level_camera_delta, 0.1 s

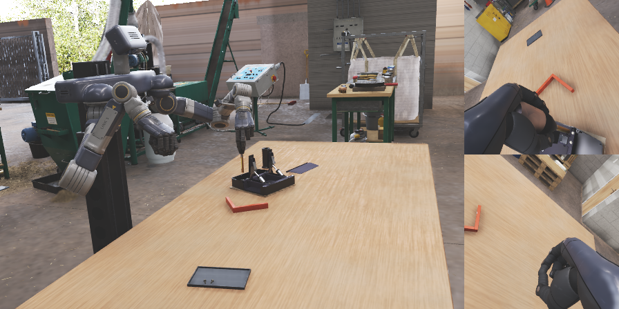R -233 325 1369, 0 100 1, 93 1 -37, 0, tips 16 44 106, 19 50 107, 6 43 71, -10 41 63, -21 39 58. L 14 389 1761, 1 100 1, 2 -1 100, 28, tips 15 -23 124, 24 -66 126, 6 -66 125, -10 -43 56, -22 -42 51. Base. Camera 580, -1 23 97, 100 6 0

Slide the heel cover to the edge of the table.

R500500500t502502499i500498499m500500500r500500499l500500500 L500499500500500500486t501479494i498511497m500510496r500500500l500500500 B500500500
